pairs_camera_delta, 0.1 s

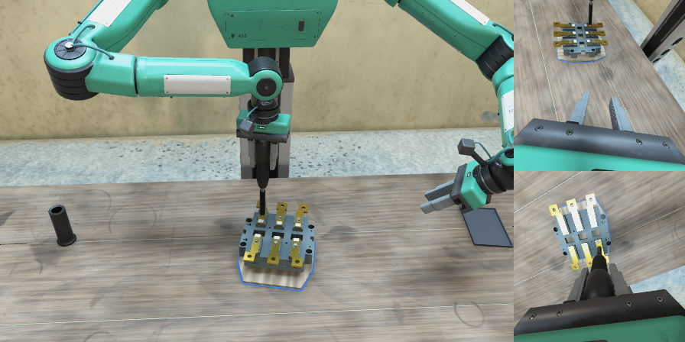R 14 -20 1071, 0 81 59, -98 -13 17, 35. L 373 66 1009, -62 39 69, 45 -54 71, 36. Camera 864, 0 -80 -60

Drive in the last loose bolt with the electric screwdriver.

R: position x=+0 y=+1 z=+1 rotation rx=-0.1 ry=+0.1 rz=-0.1 grip=-35 | L: position x=+0 y=+0 z=+0 rotation rx=-0.1 ry=+0.0 rz=+0.0
